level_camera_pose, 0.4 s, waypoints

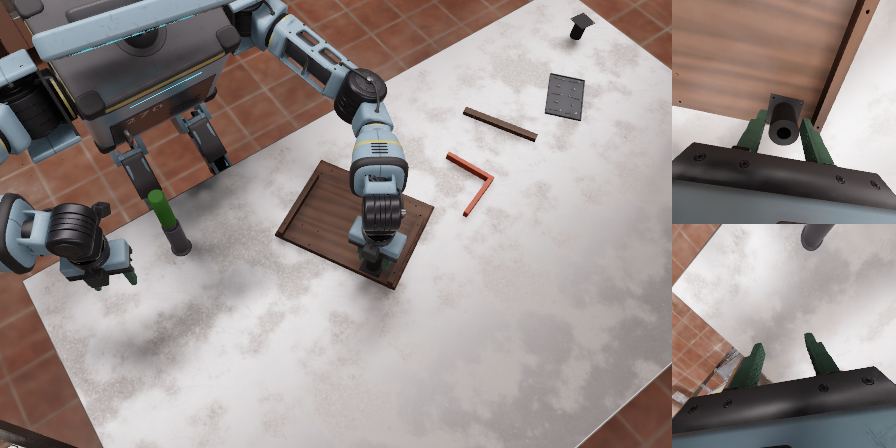R -418 1021 435, 0 100 1, 98 0 18, 56. L 94 1148 545, 0 100 1, 90 0 -44, 46. Base. Camera 1961, 1 88 48, 100 -1 0
R395755359500600501598500518056 L524787386500600501590500456046 B500500500

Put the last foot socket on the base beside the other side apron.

L523780386500600501590500456063
